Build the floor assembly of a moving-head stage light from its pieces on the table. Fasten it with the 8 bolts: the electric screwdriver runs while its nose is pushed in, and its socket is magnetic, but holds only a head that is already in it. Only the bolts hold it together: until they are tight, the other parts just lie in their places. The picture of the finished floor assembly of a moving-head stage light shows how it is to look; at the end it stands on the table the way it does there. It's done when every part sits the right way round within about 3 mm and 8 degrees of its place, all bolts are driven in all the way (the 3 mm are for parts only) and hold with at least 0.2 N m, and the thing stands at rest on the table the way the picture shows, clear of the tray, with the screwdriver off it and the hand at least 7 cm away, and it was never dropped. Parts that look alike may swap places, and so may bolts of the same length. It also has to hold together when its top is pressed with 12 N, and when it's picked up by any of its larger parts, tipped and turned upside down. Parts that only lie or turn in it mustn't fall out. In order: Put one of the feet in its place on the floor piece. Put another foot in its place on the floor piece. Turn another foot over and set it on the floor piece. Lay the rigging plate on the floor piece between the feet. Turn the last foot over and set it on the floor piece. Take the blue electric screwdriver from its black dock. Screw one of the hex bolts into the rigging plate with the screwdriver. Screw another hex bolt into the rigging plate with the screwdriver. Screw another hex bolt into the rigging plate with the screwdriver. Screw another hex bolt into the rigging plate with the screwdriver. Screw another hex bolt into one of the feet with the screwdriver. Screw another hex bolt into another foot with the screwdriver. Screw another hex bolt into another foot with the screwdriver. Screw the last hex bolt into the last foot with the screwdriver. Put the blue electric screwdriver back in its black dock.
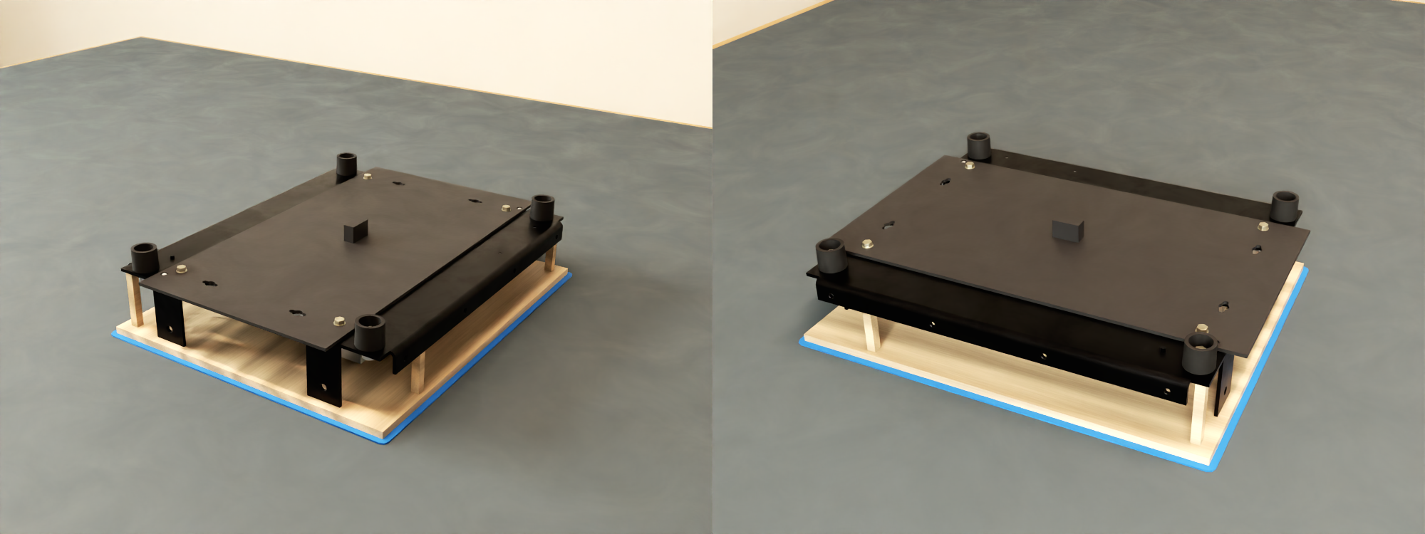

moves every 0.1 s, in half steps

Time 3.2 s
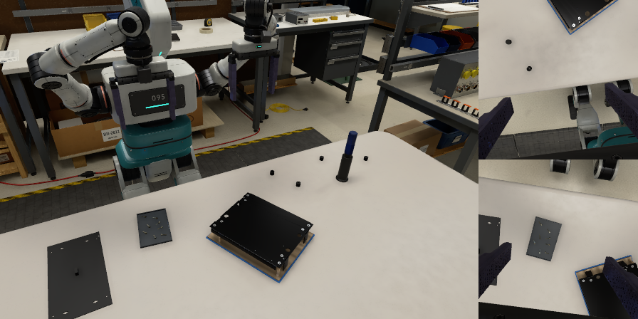C534 R438607457499600499590501544128e374574467 L516602499498600498411498454128e525570565

hold
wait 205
R500496500 L500496500
R500486500e500486500 L500486500e500486500
R500474500e499474498 L500474500e501474502
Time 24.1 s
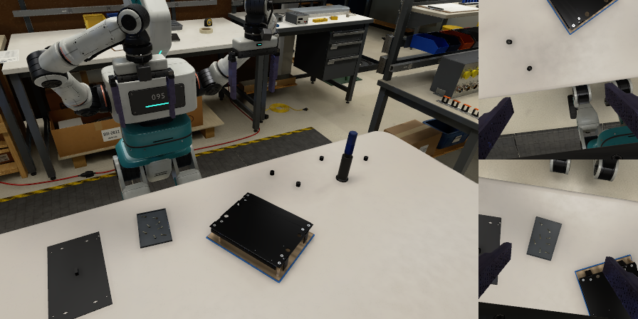C534 R438605457499600499590501544128e374573467 L516600499498600498411498454128e525569565

R500466500e499464498 L500466500e503464501
R500458500e499456498 L500458500e501456502
R500450500e498446501 L500450500e500448500
R500442500e499440498 L500442500e502440499
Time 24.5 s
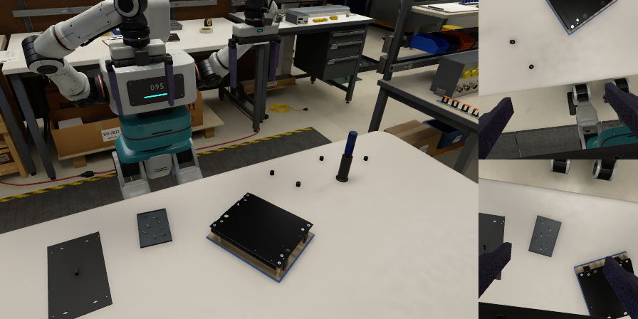C534 R438594457499600499590501544128e374563468 L516590499498600498411498454128e525559565

R500436500e499434496 L500436500e504432501
R500432500e497426492 L500432500e507424502
R500430500e495420487 L500428500e513418502
R503428501e493416481 L500428500e522414501
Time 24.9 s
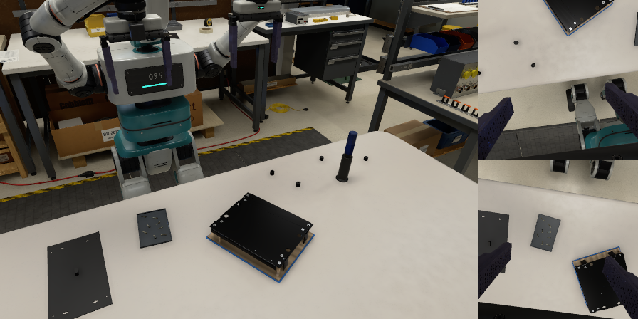C534 R438579457500600499590500544128e375550471 L516574499498600497411497454128e521546565

R502430499e492412473 L500430500e530414500
R502434499e491414465 L500434500e540414498
R502438499e491416457 L499438498e547416495
R502446499e488420451 L499444498e553420493
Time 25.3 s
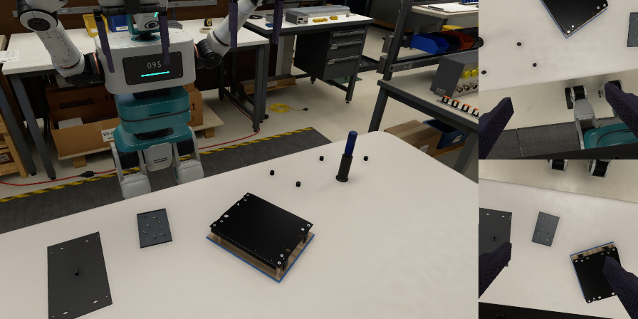C534 R438565457501600499590499544128e375537474 L515561500498600496411496454128e518533566

R502454499e489426447 L499452498e557426494
R502462499e488434445 L499462498e559434493
R502472499e489446447 L502472499e559446493
R502484499e490460450 L502484499e556458495
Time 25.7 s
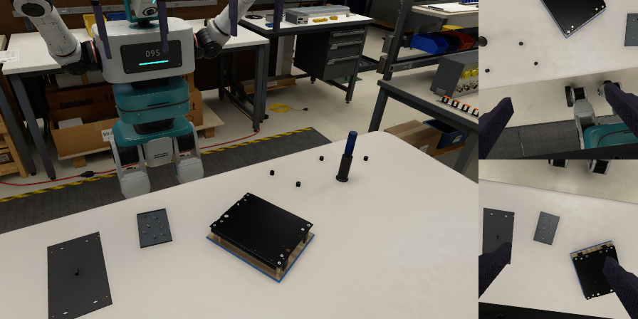C534 R438558457501600499590500544128e375528473 L516554500498600497411497454128e519525565

Re491472458 Le547472495
Re493482469 Le533480498
hold
hold
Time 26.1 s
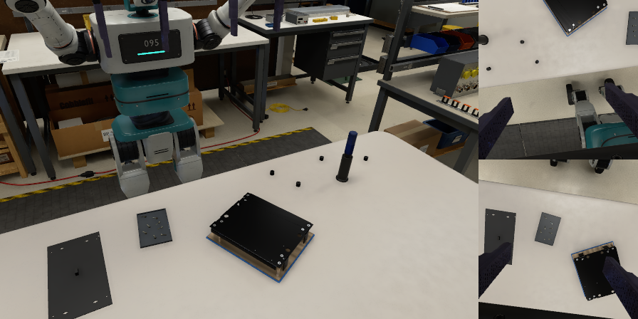C534 R438558457499600499590501544128e374525467 L516554499498600498411498454128e525521565

hold
hold
hold
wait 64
B503500500
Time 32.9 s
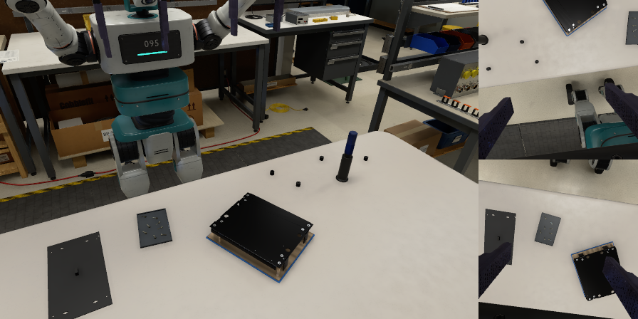C534 R438558457499600499590501544128e374525468 L516553499498600498411498454128e525521565

B514500500
B529500500
B541500500
B545500500
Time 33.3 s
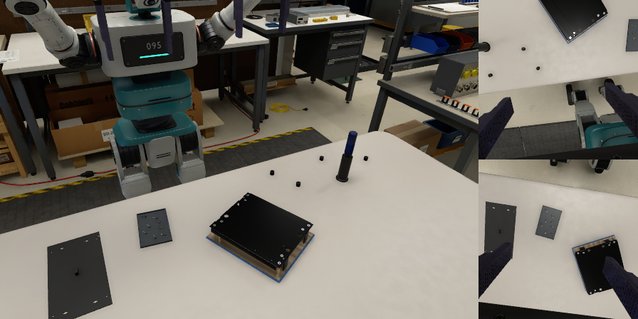C534 R443558447499600499590501544128e379525458 L520553490498600498411498454128e530521555

B539500500
B526500500
L496496506
hold
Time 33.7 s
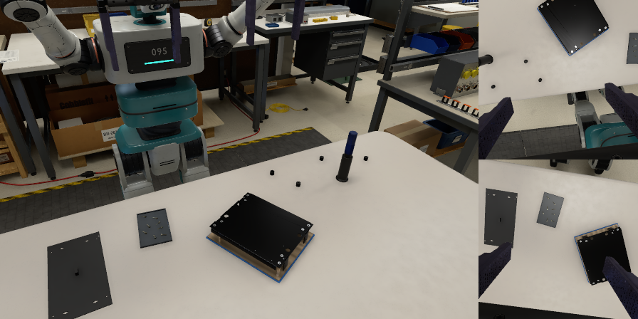C534 R449558435499600500590501544128e384525447 L527554478498600499411498454128e535521544

hold
hold
hold
hold
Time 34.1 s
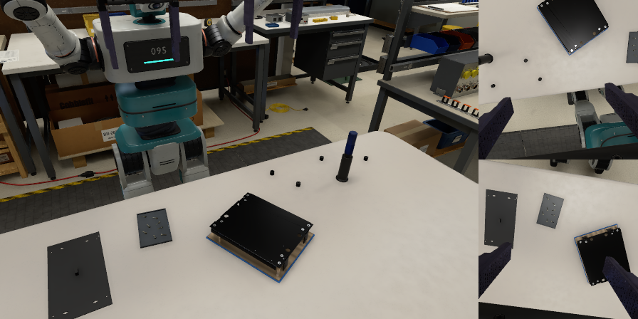C534 R448558437499600499590501544128e384525448 L526553479498600498411498454128e535521545

hold
hold
hold
hold
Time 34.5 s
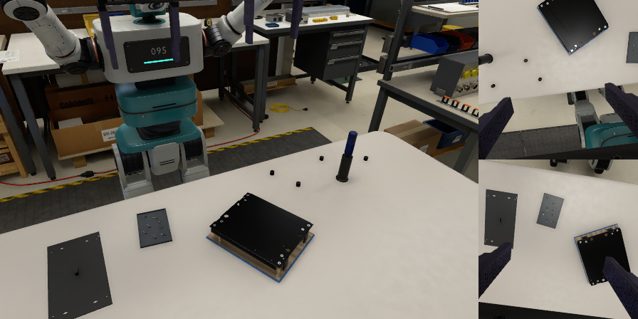C534 R448558437499600499590501544128e384525447 L526553479498600498411498454128e535521545

hold
L500500500
L501502497500502500500
L502506493498506501500
L502512489496508501500
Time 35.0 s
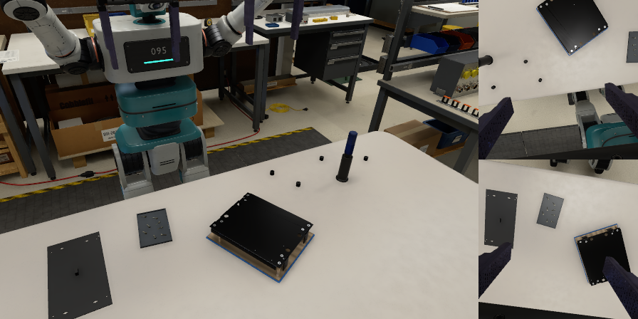C534 R448558437499600499590501544128e384525447 L526554478498600498410497456128e535522544

L505516485494510502500e506504504
L506518483494514500500
L507522478492518501500
L507526474490522502500e510510505
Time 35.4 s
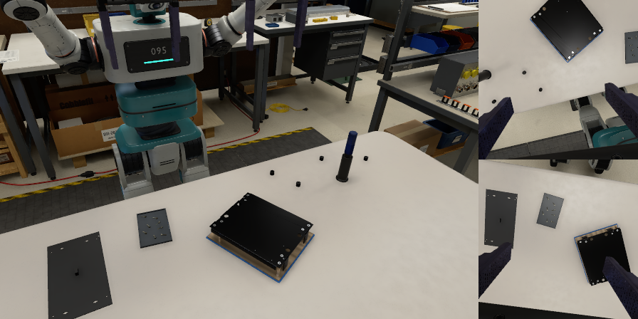C534 R448558437499600499590501544128e384525447 L527558474497600493406495466128e537524545

L509530471489524500500
L510534469487528500500e511510507
L508538465485530499500
L510540462484532497500e516516509
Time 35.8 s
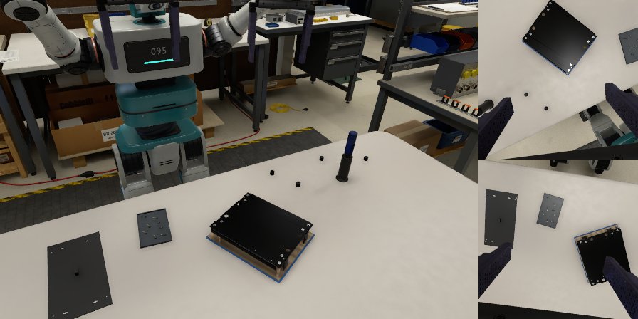C534 R448558437499600499590501544128e384525447 L529565467495599485401493487128e540526546

L509542461484536497500e516516509
L509544461482540496500e516518509
L508548459479542495500e519522512
L506550459478544493500e519524512
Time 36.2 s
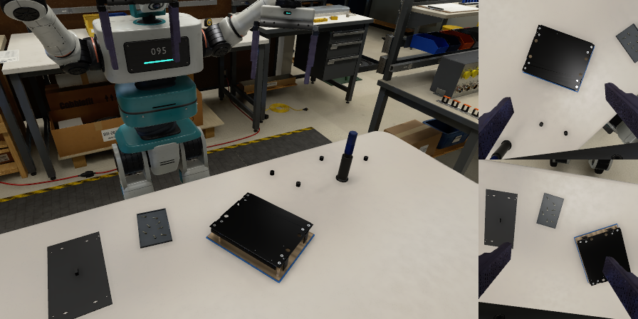C534 R448558437499600499590501544128e384525447 L531575458491596474402496518128e543530548

L505550460476546492500e520524514
L503552461475548490500e521526516
L499552462472550489500e521528516
L495552463469550486500e520528518
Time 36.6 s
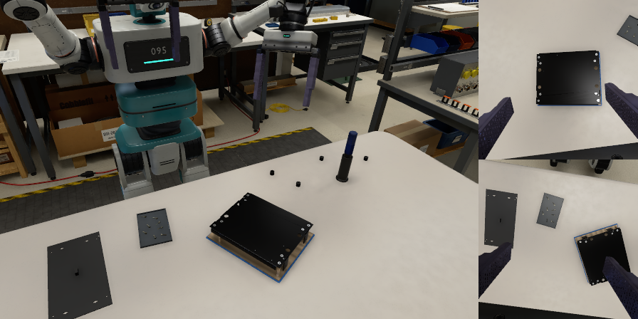C534 R448558437499600499590501544128e384525447 L531587448486591461415510552128e548536550

L491550465469552484500e520530518
L488548468465552481500e520532518
L486546469462552478500e518532521
L483538470459552475500e517534524
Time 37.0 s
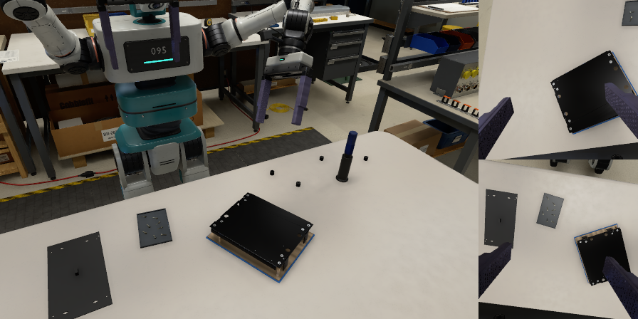C534 R448558437499600499590501544128e384525447 L528597441480581445445537575128e552542554

L481530471452552468500e517536524
L478514470446550462500e516534526
L478494470440548458500e513532525
L479466467433542452500
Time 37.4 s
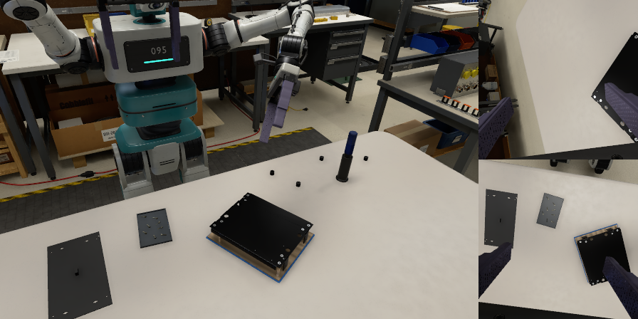C534 R448558437499600499590501544128e384525447 L522600435475561425490576565128e555550559

L479434465428536448500
L470406470426534450500
L462392482432530454500e502508510
L452390496436530458500
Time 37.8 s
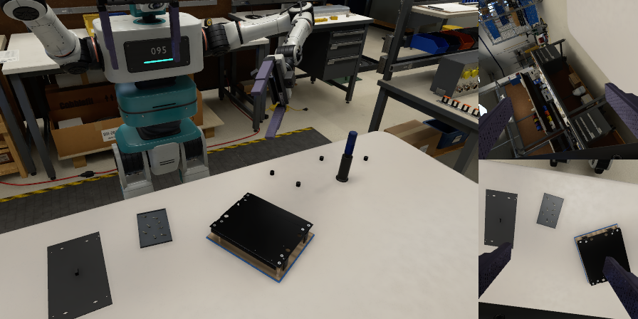C534 R448558437499600499590501544128e384525447 L515582430470526408535593514128e556554563

L440396509441532462500e499500503
L432408523446534462500
L425426538450536463500e503502501
L417442552454538461500e503502501
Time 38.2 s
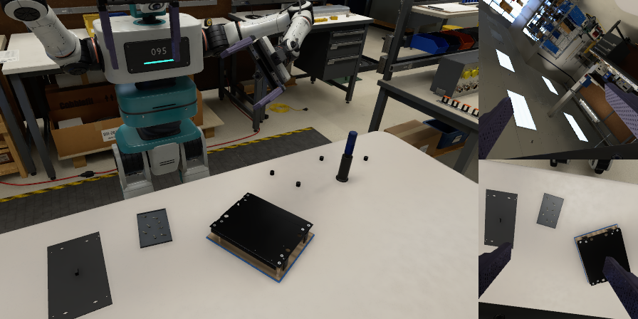C534 R448558437499600499590501544128e384525447 L500562435450499414558574465128e556554563

L414464561460542459500e500502500
L415486571464544460500
L422506578468544459500e500498500
L430526581473544455500e500498500
